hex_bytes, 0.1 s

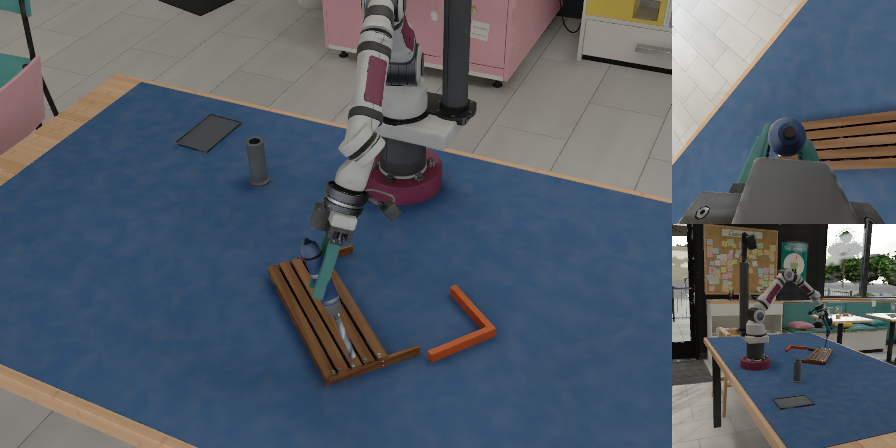R -84 956 1066, -34 88 -33, -17 28 94, 30. Camera 1130, -3 61 79, 100 6 0

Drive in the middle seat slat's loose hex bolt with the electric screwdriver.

7B079B7C779587E771FE5
